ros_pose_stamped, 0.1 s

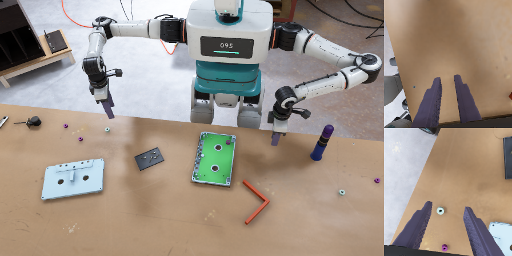R 320 -479 156, 0 1 -100, 95 30 0, 57. L 358 227 109, 0 0 -100, 100 -2 0, 23. Base. Camera 1151 72 1210, -59 -14 -80, -16 99 -5
right_pose: {position: {x: 0.3203, y: -0.4795, z: 0.1563}, orientation: {x: -0.592, y: -0.806, z: -0.004, w: 0.006}}
right_gripper: {position: 0.0567}
left_pose: {position: {x: 0.3580, y: 0.2275, z: 0.1090}, orientation: {x: -0.715, y: -0.699, z: 0.000, w: 0.002}}
left_gripper: {position: 0.0230}
base: {forward: 0.0000, left: 0.0000, turn_left: 0.000}

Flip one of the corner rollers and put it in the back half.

right_pose: {position: {x: 0.3193, y: -0.5135, z: 0.1181}, orientation: {x: -0.647, y: -0.763, z: -0.001, w: 0.002}}
right_gripper: {position: 0.0537}
left_pose: {position: {x: 0.3579, y: 0.2272, z: 0.1090}, orientation: {x: -0.715, y: -0.699, z: 0.000, w: 0.002}}
base: {forward: 0.0000, left: -0.0001, turn_left: 0.000}
